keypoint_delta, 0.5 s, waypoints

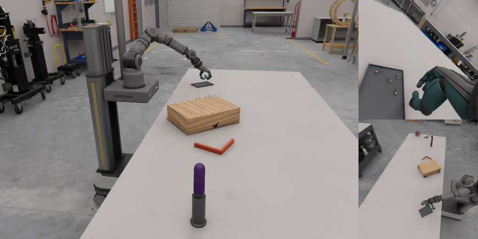R 187 556 2009, 2 100 7, 98 0 -20, 4, tips 14 27 91, 15 51 91, 5 37 62. Base. Camera 607, 0 40 92, 100 1 0

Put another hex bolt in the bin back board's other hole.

R507528547507500503497500501i500500500m500500499 B500500500
